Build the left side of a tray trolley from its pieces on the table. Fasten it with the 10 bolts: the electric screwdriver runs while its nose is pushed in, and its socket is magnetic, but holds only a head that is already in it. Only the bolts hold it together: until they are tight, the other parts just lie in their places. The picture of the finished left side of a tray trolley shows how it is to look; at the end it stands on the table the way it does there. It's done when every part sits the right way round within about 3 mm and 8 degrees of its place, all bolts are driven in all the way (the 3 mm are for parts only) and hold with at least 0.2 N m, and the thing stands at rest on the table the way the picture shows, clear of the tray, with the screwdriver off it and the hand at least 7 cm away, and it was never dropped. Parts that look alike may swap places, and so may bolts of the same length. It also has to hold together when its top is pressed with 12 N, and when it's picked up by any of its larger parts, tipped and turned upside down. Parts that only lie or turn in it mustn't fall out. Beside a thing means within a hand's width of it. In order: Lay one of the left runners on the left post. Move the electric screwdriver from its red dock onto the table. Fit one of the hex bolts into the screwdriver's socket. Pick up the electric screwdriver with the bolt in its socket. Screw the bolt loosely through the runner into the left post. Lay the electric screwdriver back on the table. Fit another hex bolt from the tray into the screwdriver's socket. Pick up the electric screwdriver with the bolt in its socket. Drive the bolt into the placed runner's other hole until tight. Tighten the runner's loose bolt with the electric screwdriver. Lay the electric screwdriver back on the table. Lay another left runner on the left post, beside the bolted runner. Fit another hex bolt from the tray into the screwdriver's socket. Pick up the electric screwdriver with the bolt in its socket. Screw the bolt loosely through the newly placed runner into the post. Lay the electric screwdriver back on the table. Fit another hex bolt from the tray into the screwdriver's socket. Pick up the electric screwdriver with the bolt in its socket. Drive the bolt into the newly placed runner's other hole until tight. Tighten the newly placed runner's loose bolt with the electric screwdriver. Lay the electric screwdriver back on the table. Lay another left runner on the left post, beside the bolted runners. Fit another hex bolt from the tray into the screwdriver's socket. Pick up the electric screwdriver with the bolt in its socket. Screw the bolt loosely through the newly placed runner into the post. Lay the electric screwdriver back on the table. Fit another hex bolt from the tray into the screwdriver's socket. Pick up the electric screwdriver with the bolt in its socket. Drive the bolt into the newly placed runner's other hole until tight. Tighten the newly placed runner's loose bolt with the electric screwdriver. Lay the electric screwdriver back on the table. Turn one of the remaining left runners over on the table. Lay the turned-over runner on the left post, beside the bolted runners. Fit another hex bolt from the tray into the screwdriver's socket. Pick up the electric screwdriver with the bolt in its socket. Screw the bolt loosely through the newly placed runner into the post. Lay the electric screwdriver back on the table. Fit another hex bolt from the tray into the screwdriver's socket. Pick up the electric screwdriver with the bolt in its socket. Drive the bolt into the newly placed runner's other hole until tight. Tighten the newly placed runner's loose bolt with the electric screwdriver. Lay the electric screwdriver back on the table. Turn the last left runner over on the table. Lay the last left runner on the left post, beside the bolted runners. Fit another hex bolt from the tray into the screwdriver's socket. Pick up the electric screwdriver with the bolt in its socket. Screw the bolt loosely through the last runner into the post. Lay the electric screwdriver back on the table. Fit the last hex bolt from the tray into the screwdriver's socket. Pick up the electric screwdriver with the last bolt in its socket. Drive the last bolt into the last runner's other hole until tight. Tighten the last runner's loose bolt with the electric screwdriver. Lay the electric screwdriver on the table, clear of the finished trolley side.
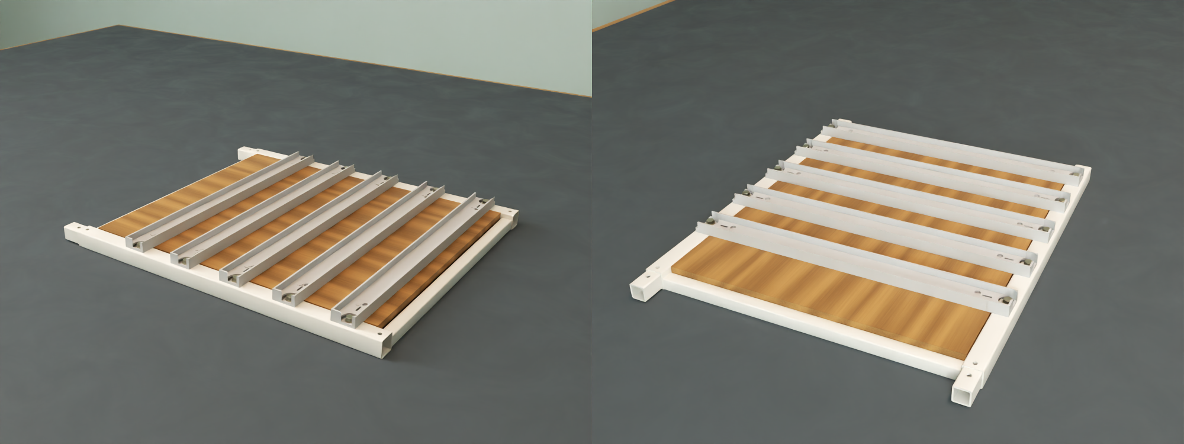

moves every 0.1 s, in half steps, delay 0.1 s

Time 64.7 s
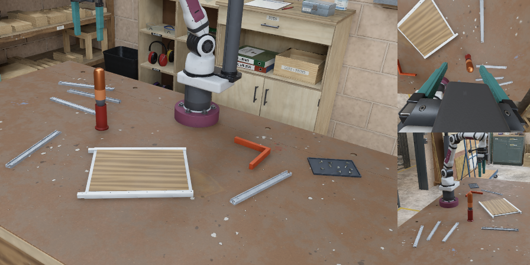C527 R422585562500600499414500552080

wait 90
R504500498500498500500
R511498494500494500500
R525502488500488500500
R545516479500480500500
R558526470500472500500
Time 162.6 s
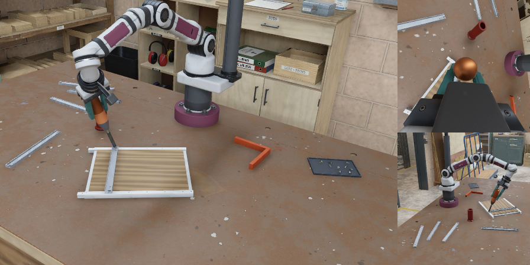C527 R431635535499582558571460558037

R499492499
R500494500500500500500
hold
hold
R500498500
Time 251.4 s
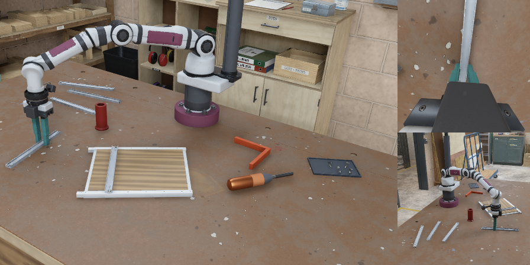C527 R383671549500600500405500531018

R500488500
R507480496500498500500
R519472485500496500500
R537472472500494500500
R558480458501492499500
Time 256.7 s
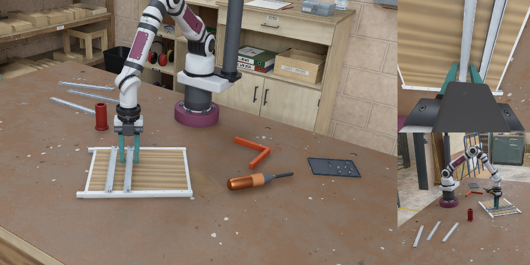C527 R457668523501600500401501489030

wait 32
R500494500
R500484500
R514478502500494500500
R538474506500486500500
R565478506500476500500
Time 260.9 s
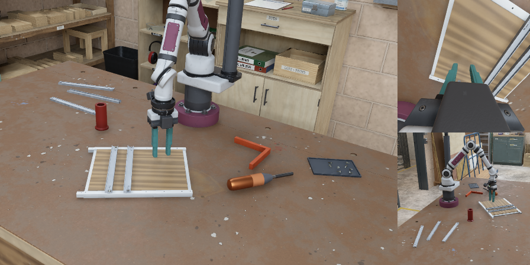C527 R487662526500600500412500452030

R602502510500454497479
R599504511501454499500
R598504509501454499500
R597502511500452497500
R597500511501452496500
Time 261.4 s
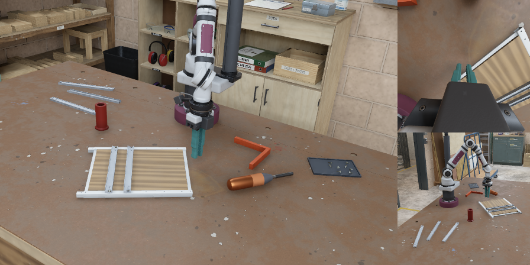C527 R513662529499600500440499420008

R597500511501452496500
R595502509500452497500
R597500508500450497500
R598500509501450496500
R598500509501450496500
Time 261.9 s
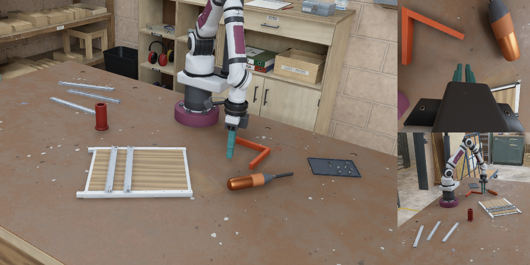C527 R539662532500600500481500402008

R597500511500450497500
R598500509500450497500
R601500509500450497500
R601500509501450499500
R601498509501452499500
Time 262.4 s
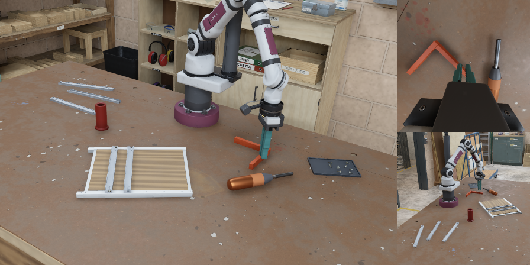C527 R564662534499600501527501404008

R601498509501452496500
R599500511501452496500
R598500509500454497500
R599500508500456497500
R598500509500458497500
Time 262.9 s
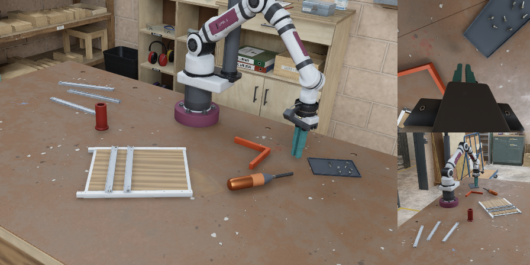C527 R590662537499600501564501424008

R595500509500462497500
R591500508500464497500
R584502507500468497500
R577504506500472497500
R567506505500476497500
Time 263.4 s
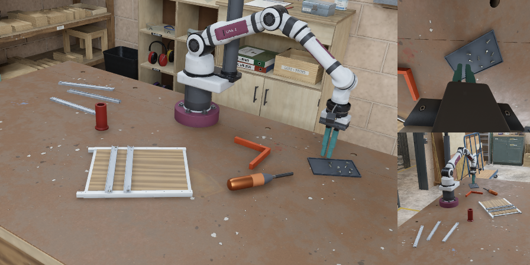C527 R613662539499600501585502448008

R554508504500482497500
R538512503500488497500
R521514501500492497500
R510512498
R504506498
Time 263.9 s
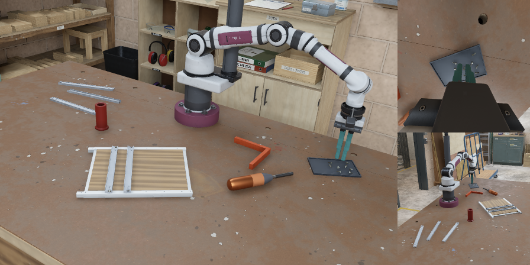C527 R622664540499600501590501457008

hold
hold
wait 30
R500502500
R498506496500502500500
R498512493500506500500
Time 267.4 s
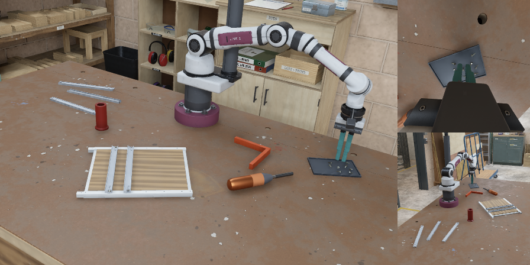C527 R622665540500600501590500456008

R497518492500506500500
R497520492500506500500
R498516496
R499512499
R500508500
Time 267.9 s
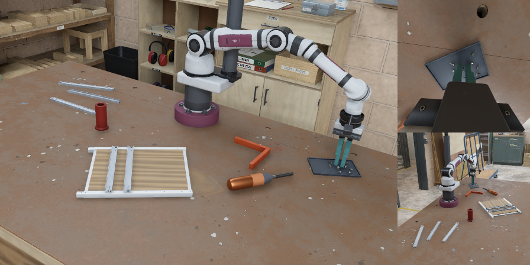C527 R621670538500600501588501453008

hold
hold
R500500500500500500492
hold
hold
hold
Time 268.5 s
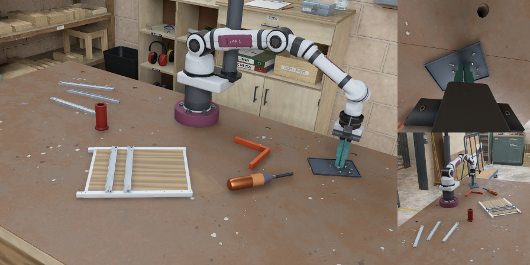C527 R621670538500600501588501453002

hold
hold
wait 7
R500492500
R497482497
R481474491500508500500
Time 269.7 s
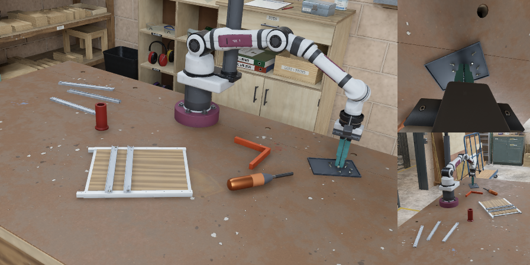C527 R621668538500600501588500453002

R461472483500520500500
R440478474500532500500
R424486465500540503500
R417488461500546503500
R417486461500550503500
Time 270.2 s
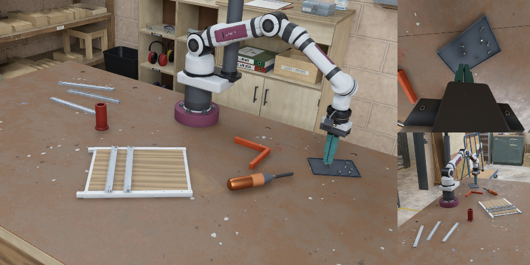C527 R605663530501600501570500428002

R418484462500548503500
R422482463500544503500
R435488470500534503500
R450498475500524503500
R470510483500514503500
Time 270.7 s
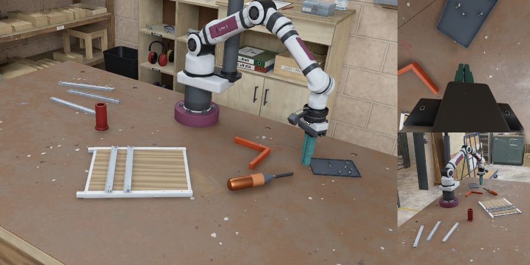C527 R587660521500600501541500409002

R487514493
R496510499500502500500
hold
hold
hold
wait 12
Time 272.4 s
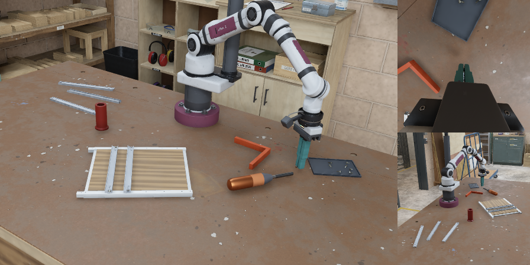C527 R585662521500600501538501408002

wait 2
R500504500
R499508499
R497514497
R497516497
R497516497
R496512499
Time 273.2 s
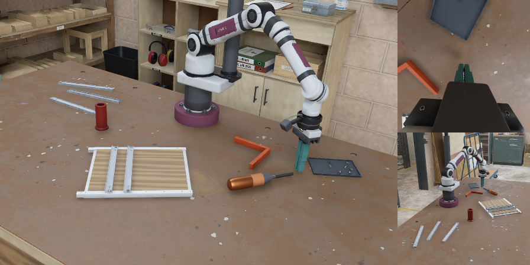C527 R584665520500600501538501408002

R496508499
R494504497
R494504497
R494502497
R494502497
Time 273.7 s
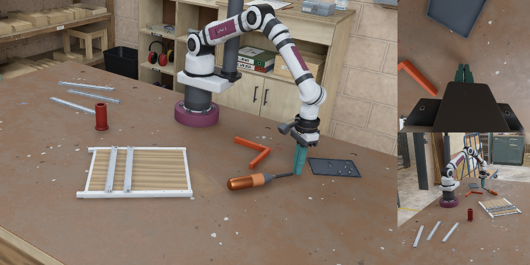C527 R583667520500600501538501408002

R496502499
R496504499
hold
R496502499503500494500
R497498500508500480500
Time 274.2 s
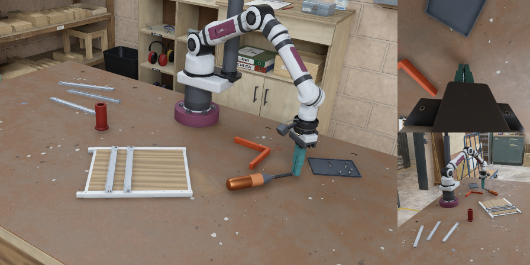C527 R583667519501600501538501408002

R497496497512500473500
R497494497512500470500
R497494497509500478500
hold
R500500500500500497500
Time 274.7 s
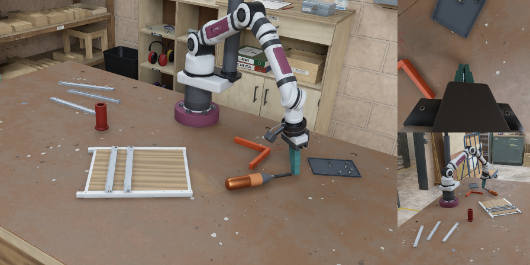C527 R582666519522597510538501408002

hold
R500498500500500500500
hold
hold
hold
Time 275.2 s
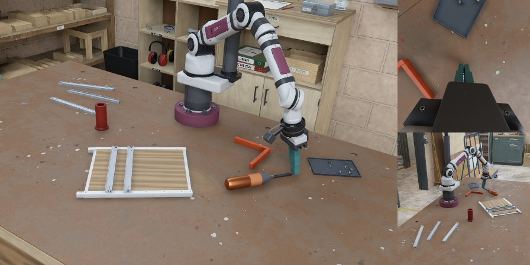C527 R582666519522597510538500408002

R500500497500502500500
R501500493
R501498490500504500500
R503498491
R501500493499504501500
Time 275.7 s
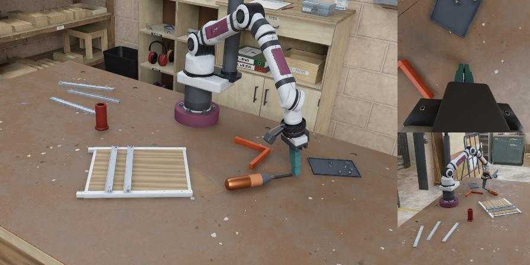C527 R583666517523597509536500407002

R501500493
R503500491500502500500
R503500491500504500500
R501498493
R501498493500502500500
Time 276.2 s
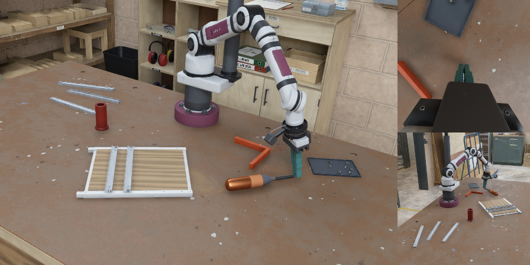C527 R583666516522597508533500406002

R503500491500502500500
R501500490500504500500
R503500491
R503498491500504500500
R501498493
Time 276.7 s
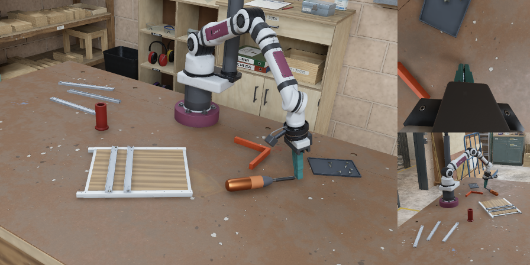C527 R584666513523597508531501405002

R501500493500502500500
R501500493499504501500
R503500491
hold
hold
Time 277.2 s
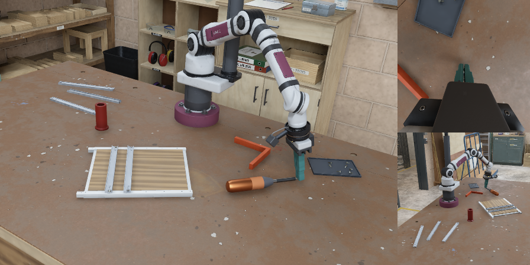C527 R584666511523597507529501404002

hold
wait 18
R504498501
R510496504
R509490505497500509500
R504484504494500521500
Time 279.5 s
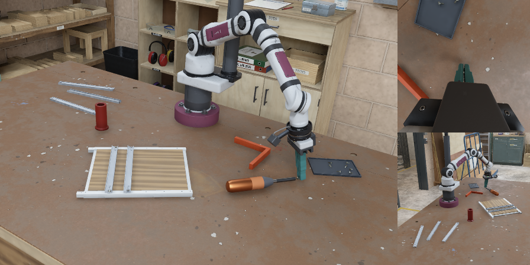C527 R586665512520598507529501404002

R500480503491500527500
R497482503491500527500
R499488501494500521500
R500498500498500511500
R501502501499498504500
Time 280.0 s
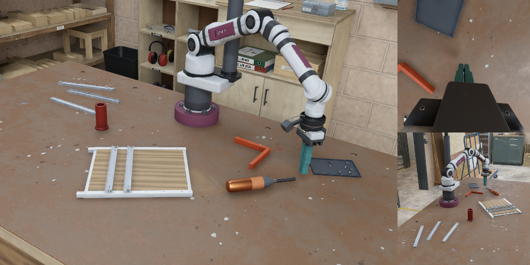C527 R586662513501600501529500404002

hold
hold
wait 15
R499502499
R497508500
R497512500
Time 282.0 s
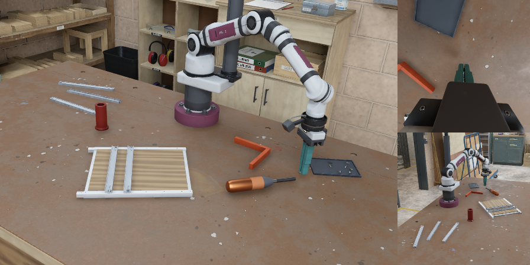C527 R586662513500600500529500404002

R496514499
R497514497
R499512499
R497510500
R493506499
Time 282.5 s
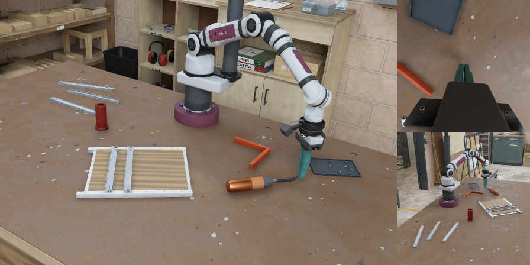C527 R585666513500600500529500404002

R491504497
hold
R496502499
R496502499
R494504500
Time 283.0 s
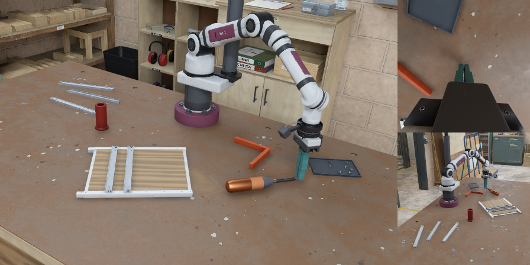C527 R584667512501600500529500404002

R494504500
R496500499501500496500
R496498499505500486500
R496496499508500474500
R496494499510500469500
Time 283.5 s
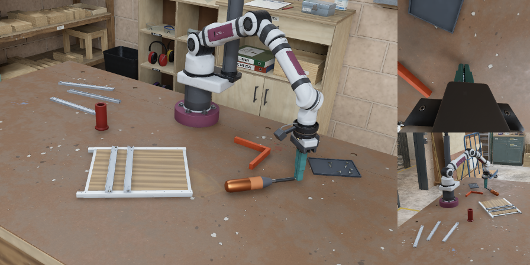C527 R583667512511599504529500404002

R497494497509500473500
hold
hold
R499498501
hold
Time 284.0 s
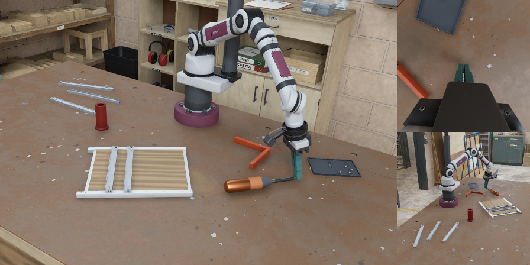C527 R583666512523597507529500404002

hold
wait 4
R497500503
R496500507500498500500
R496500507500496500500
R497498506
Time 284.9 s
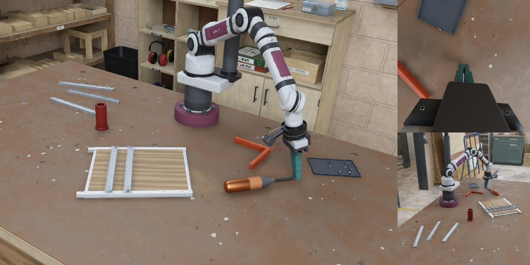C527 R582666513523597508530500405002

R496498507500498500500
R496500507500496500500
R496500507
R497500509500498500500
R496498507500496500500
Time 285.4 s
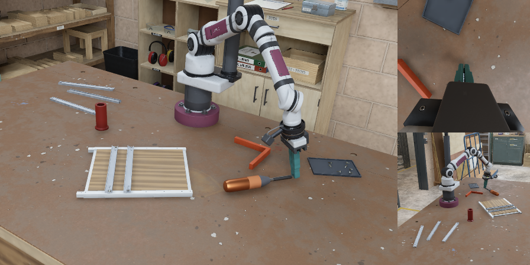C527 R581666515523597508533500405002

R496498507
R496500507
R496500507500496500500
R496498507
R496498507501498501500
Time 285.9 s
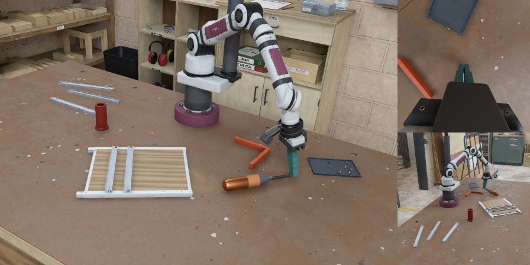C527 R581666517523597509536500407002

R497500509500496503500
R496500507
R496498507500498500500
R497498506500498500500
R497500503500498500500
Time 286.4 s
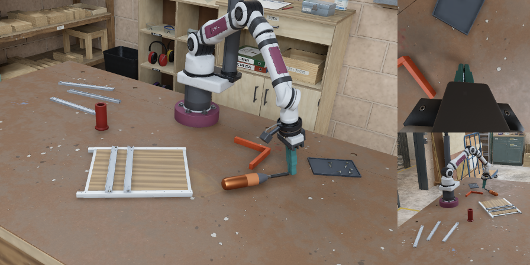C527 R580666519522597509538500407002

hold
hold
hold
hold
hold
